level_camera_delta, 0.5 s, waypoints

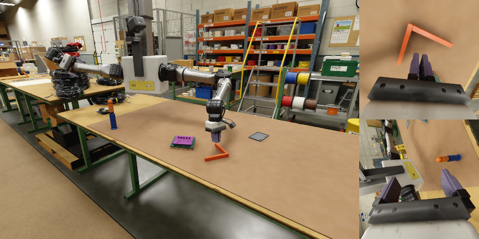R -640 112 1273, 87 50 -6, -49 82 -31, 92. L 178 452 914, 5 99 -10, -85 0 -52, 6. Base. Camera 537, -1 35 94, 100 2 0

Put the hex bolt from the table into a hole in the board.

R500500500 L412502533536496522494
